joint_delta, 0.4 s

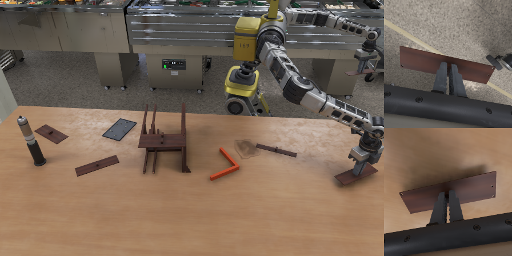R joints 75 68 -91 62 93 -74 -136, 447 -542 40, 0 1 -100, 77 63 1, 7. L joints 79 36 -86 60 83 -84 143, 568 286 72, 0 0 -100, -87 -49 0, 7. Torso joints 366. Base. Camera 67 -1497 888, -22 76 -61, 96 26 -1

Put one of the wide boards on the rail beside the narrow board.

R554524524634465421496493 L500500500500500500500493 B500500500
